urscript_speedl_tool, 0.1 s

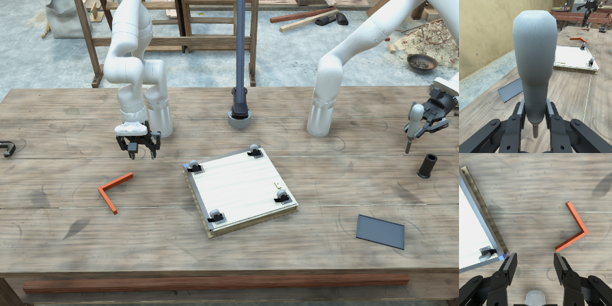R -283 860 908, 0 100 0, -100 0 -1, 59. L 602 806 964, -72 51 -47, -54 2 84, 29. Camera 1812, 0 69 73, 100 0 0

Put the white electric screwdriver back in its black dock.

speedl(in_tool([0.000, 0.000, 0.000, 0.00, 0.00, 0.00]), a=5) # right
rq_move(80) # right
speedl(in_tool([-0.144, -0.080, -0.175, 0.34, 0.29, -0.21]), a=5) # left
rq_move(197) # left
